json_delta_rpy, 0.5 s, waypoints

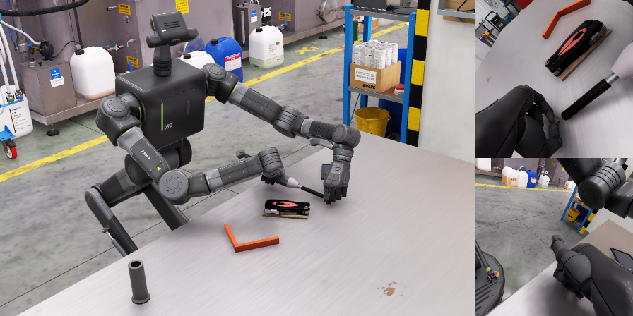R 409 107 3, -32 0 -95, -40 90 14, 0, tips 55 100 78, 21 42 79, 5 39 78, -11 38 78, -29 50 79. L 647 175 -5, 0 0 -100, -33 95 0, 0, tips 17 -39 106, 19 -54 107, 7 -45 63, -10 -43 56, -22 -42 51. Base. Camera 1614 -1186 973, -64 63 -44, 72 70 -5

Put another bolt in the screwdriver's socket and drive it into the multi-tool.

{"right": {"position": {"x": 13.2, "y": -3.7, "z": -2.9}, "rotation": {"roll": 0.3, "pitch": -0.9, "yaw": 1.0}, "thumb": {"thumb_x": 0.6, "thumb_y": 0.2, "thumb_z": -0.1}, "index": {"index_x": 0.1, "index_y": 0.2, "index_z": -3.1}, "middle": {"middle_x": 0.1, "middle_y": 1.1, "middle_z": -4.3}, "ring": {"ring_x": -0.1, "ring_y": 0.5, "ring_z": -3.7}, "little": {"little_x": 0.0, "little_y": -0.1, "little_z": -0.2}}, "left": {"position": {"x": -0.8, "y": 0.2, "z": -2.5}, "rotation": {"roll": 0.2, "pitch": 0.2, "yaw": 0.2}, "grip": 0.01, "thumb": {"thumb_x": 1.2, "thumb_y": -4.0, "thumb_z": -0.4}, "index": {"index_x": 1.0, "index_y": 6.0, "index_z": -3.8}, "middle": {"middle_x": 0.0, "middle_y": -0.1, "middle_z": 0.0}, "ring": {"ring_x": -0.1, "ring_y": -0.2, "ring_z": -0.3}, "little": {"little_x": 0.3, "little_y": 0.0, "little_z": 0.0}}}
